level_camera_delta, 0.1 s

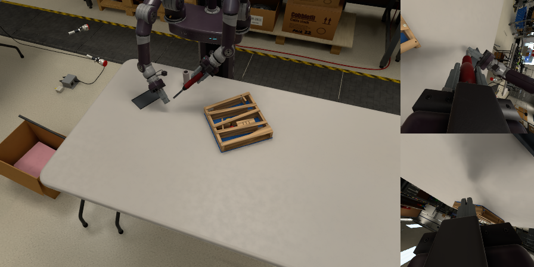R -241 1306 1269, 49 66 -57, 28 50 82, 2. L -69 1164 1291, -73 66 -18, -68 -69 23, 34. Base. Camera 1372, -3 78 62, 100 4 0

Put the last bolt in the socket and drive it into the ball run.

R515490501500500500498 L500499500500500500490 B500500500
